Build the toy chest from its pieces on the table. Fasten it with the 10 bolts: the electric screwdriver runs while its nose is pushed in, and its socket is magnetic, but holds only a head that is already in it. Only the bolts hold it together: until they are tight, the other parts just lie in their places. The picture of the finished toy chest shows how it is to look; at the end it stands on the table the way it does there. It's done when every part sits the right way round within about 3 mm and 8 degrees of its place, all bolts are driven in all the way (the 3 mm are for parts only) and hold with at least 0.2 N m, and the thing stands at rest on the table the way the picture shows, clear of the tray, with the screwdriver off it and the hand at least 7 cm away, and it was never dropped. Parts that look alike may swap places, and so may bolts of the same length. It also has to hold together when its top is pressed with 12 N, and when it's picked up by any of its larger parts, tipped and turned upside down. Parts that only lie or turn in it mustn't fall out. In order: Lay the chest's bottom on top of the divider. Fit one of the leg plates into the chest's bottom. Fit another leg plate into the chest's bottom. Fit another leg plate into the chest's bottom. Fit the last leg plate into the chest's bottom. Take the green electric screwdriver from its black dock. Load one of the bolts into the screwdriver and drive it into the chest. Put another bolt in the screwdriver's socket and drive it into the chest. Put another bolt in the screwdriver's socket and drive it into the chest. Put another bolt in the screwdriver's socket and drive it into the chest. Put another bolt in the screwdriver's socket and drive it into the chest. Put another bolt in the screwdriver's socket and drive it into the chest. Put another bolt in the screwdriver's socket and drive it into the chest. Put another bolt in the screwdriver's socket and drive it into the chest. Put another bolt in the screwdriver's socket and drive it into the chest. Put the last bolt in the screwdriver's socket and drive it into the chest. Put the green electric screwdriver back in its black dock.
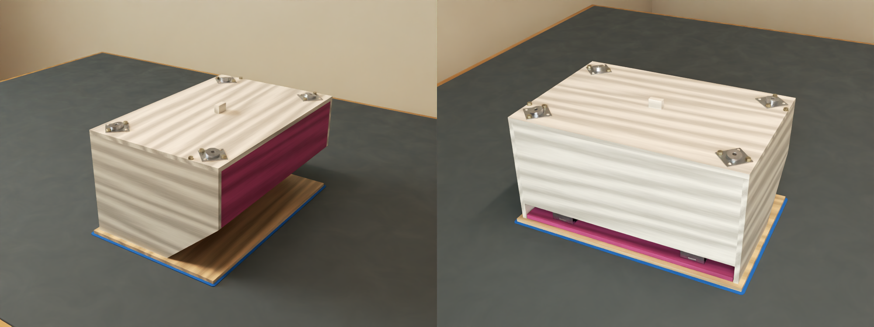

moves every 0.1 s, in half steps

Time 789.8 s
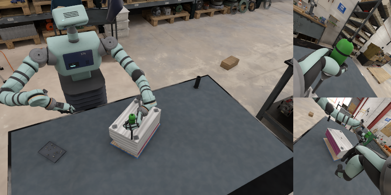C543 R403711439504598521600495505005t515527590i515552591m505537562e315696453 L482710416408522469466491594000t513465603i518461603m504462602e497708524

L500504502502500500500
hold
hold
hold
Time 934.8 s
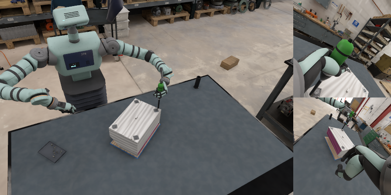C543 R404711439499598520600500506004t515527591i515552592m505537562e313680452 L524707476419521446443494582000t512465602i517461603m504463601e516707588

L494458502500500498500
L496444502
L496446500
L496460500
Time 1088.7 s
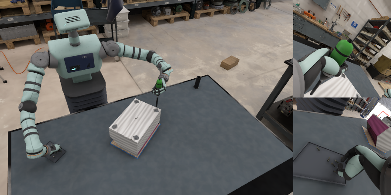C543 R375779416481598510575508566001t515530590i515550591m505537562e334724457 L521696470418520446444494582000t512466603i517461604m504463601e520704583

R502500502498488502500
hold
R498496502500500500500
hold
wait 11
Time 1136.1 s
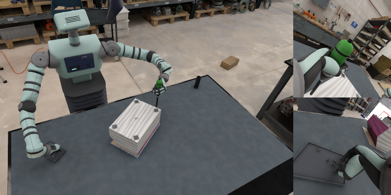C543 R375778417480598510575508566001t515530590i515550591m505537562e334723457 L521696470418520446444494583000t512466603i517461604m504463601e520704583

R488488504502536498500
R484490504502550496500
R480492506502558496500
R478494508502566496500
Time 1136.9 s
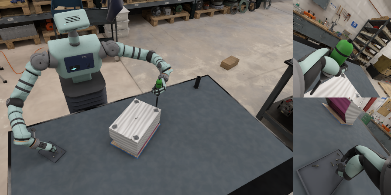C543 R368777419502598520597503477001t515530590i515550591m505537562e306731473 L520695470418520446444494583000t512466603i517461604m504463601e520704583

R480506510498560496500
R480508508498550496500
R484506508500538496500
R490504506500526498500
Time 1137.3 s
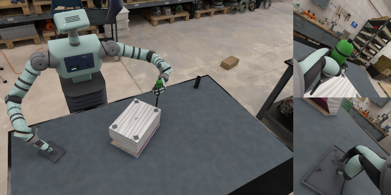C543 R365779420511598517583500445001t515530590i515550591m505537562e298735483 L520695470418520446444494583000t512466603i517461604m504463601e520704583

R494504504498514498500
hold
R498498502500502500500
hold
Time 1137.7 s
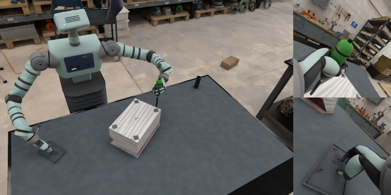C543 R364779420512598516581500441001t515530590i515550591m505537562e296735485 L520696470418520446444494583000t512466603i517461604m504463601e520704583

hold
hold
hold
hold
hold
hold
Lt508481492
hold
hold
hold
hold
hold
hold
hold
hold
hold
Lt507481492
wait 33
R498494502500498500500
R500490500500494500500
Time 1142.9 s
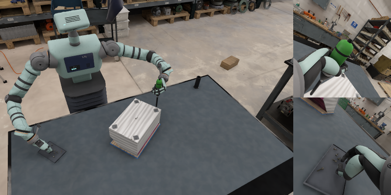C543 R364779420512598516582500442001t515530590i515550591m505537562e296735485 L520695470418520446444494582000t512466603i517461604m504463601e520704583

R504488500500484500500
R506488498500474502500
R510488496502462502500
R512490496502448504500
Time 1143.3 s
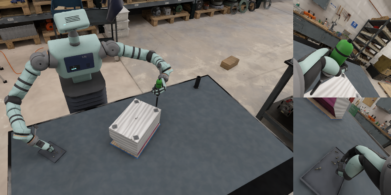C543 R366777420506598519593501463001t515530590i515550591m505537562e299733479 L520695470418520446444494582000t512466603i517461604m504463601e520704583

R514492494500438504500
R516494494500434504500
R520496494500432504500
R520498494500432504500
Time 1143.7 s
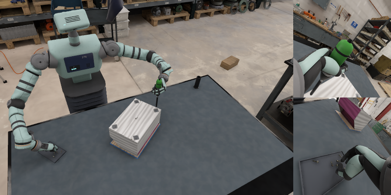C543 R369777418495598520600504507001t515530590i515550591m505537562e311729467 L520696470418520446444494582000t512466603i517461604m504463601e520704583

R520500494500434504500
R520502496498436506500
R518504496496442504500
R514506496498454504500
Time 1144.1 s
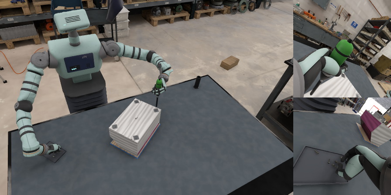C543 R374778417483598513582507556001t515530590i515550591m505537562e328724459 L521696470418520446444494582000t512466603i517461604m504463601e520704583

R510504498498466504500
R506502500498478502500
R500500502498488500500
hold
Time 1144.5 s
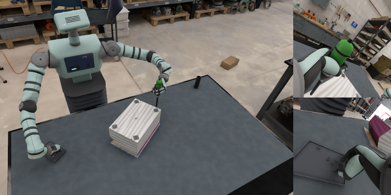C543 R375779416480598510573508568001t515530590i515550591m505537562e336722456 L521696470418520446444494582000t512466603i517461604m504463601e520704583

hold
hold
hold
hold
hold
R498496502
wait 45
R498496502500502500500
R496492502500504500500
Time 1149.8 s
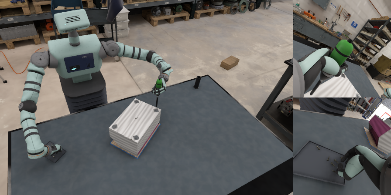C543 R375779416480598510573508567001t515530590i515550591m505537562e335722456 L521696470418520446444494582000t512466603i517461604m504463601e520704583

R494490502500510500500
R492488504502520498500
R488488504502532498500
R484490506502546498500
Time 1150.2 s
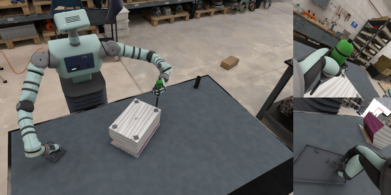C543 R375778417482598512581508559001t515530590i515550591m505537562e330723458 L521696470418520446444494583000t512466603i517461604m504463601e520704583

R480492506502558496500
R478494506500564494500e431528538
R478496508500568494500
R478498510502570494500
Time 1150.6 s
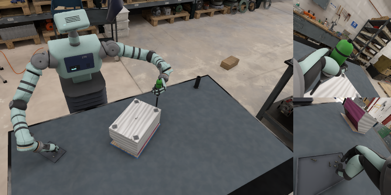C543 R371777417491598519598505518001t515530590i515550591m505537562e314728466 L520696470418520446444494583000t512466603i517461604m504463601e520704583

R478500510500570494500
R478504510500566496500
R478506510500562496500
R480508510498552494500
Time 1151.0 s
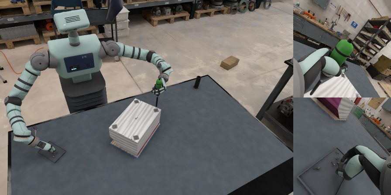C543 R367778419506598520592502461001t515530590i515550591m505537562e300732478 L520695470418520446444494583000t512466603i517461604m504463601e520704583

R484506508498540496500e477518541
R488504506498528498500
R492504506500516498500
R496502504500508498500
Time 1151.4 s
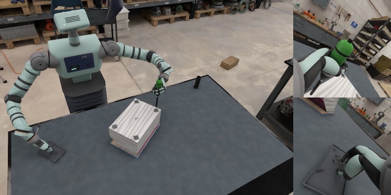C543 R365779420512598516581500441001t515530590i515550591m505537562e296735484 L520695470418520446444494583000t512466603i517461604m504463601e520705583

hold
hold
hold
hold
hold
hold
hold
hold
hold
Li498520488
hold
hold
hold
hold
hold
hold
hold
hold
hold
hold
hold
hold
hold
hold
hold
hold
Lt506481492
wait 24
Lt507481492
R498494500500498500500
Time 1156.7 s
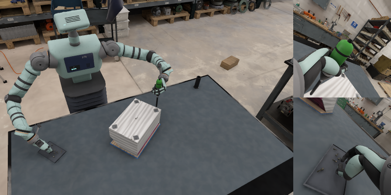C543 R365780420513598516580499440001t515530590i515550591m505537562e296735485 L520696470418520446444494582000t512466603i517461604m504463601e520704583

R500490500500494502500
R502488500500486502500
R504486498500474502500
R510488496502460502500
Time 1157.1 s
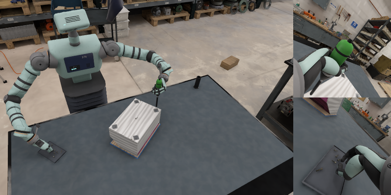C543 R365778420509598517586501450001t515530590i515550591m505537562e297733482 L520695470418520446444494582000t512466603i517461604m504463601e520704583

R514490494502448502500
R516492494500438502500
R518494494500432504500
R518496494500430506500
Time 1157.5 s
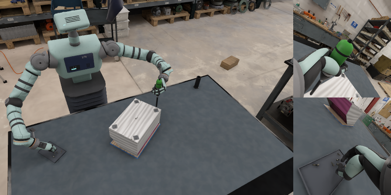C543 R369777419498598520600503493001t515530590i515550591m505537562e307730470 L520696470418520446444494582000t512466603i517461604m504463601e520704583

R520498494500430506500
R520500496500432504500
R520502496498432504500
R518504496498438504500
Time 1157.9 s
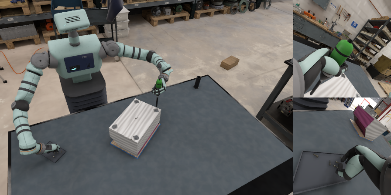C543 R373778417486598516589506545001t515530590i515550591m505537562e324725460 L520696470418520446444494582000t512466603i517461604m504463601e520704583

R514504496498450504500
R510504498498462504500
R506504500498476502500
R502502502498488502500
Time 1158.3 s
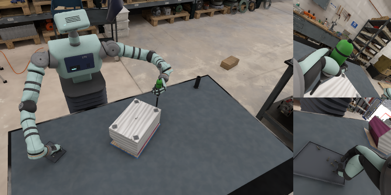C543 R375779416480597510572508569001t515530590i515550591m505537562e336721456 L521696470418520446444494582000t512466603i517461604m504463601e520704583

hold
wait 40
Li498520487
hold
hold
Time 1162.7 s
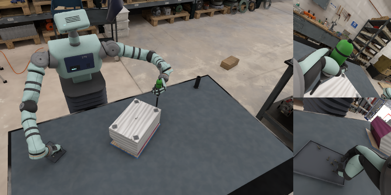C543 R375780416479597509570509571001t515530590i515550591m505537562e337721456 L521696470418520446444494582000t512466603i517462603m504463601e520704583

Li498519488
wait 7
R498496502
R496492502500502498500
R494488504500508498500
R492488506500522498500
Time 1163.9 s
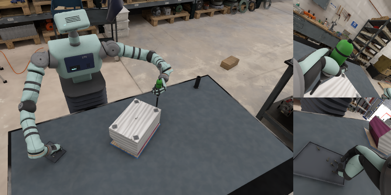C543 R375778417480598510574508567001t515530590i515550591m505537562e335722456 L521696470418520446444494583000t512466603i517462603m504463601e520704583

R488488504500534498500
R484488504502548498500
R480490506502560496500
R478494508502566494500
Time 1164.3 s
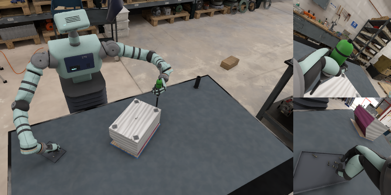C543 R373777417487598517594507533001t515530590i515550591m505537562e322725460 L521696470418520446444494583000t512466603i517462603m504463601e520704583

R476498509502570494500
R476500509500570494500e431528552
R476500509500570494500
R476502509500570494500
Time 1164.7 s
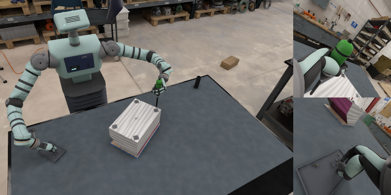C543 R368777419501598520598503480001t515530590i515550591m505537562e306730471 L520695470418520446444494583000t512466603i517462603m504463601e520705583

R478506510498566496500
R480508510498554496500 Li498519489
R484508508498542496500 Lt508480491
R488506506500530496500
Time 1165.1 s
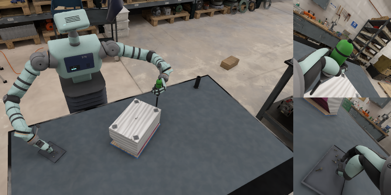C543 R365779420511598517583500445001t515530590i515550591m505537562e296733482 L520695470418520446444494583000t513465603i517460604m504463601e520705583

R492504504500518498500 Lt507481492i498520488
hold
R498498502500502500500
hold
